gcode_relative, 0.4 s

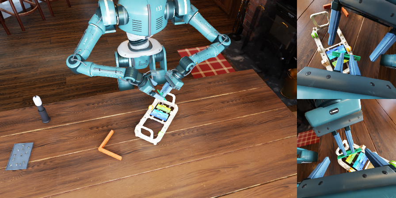R 415 -18 173, 0 70 -71, 100 0 1, 110. L 421 12 155, 9 -58 -81, -99 -15 0, 17. Base. Camera 1286 -341 1074, -66 20 -72, 27 96 2

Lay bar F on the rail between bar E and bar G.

T1 G91 G1 X-17.5 Y-63.1 Z5.0 A-10.1 B0.2 C-0.1 S109.5
T2 G91 G1 X18.6 Y-4.8 Z-24.8 A24.9 B5.0 C27.2 S0.0
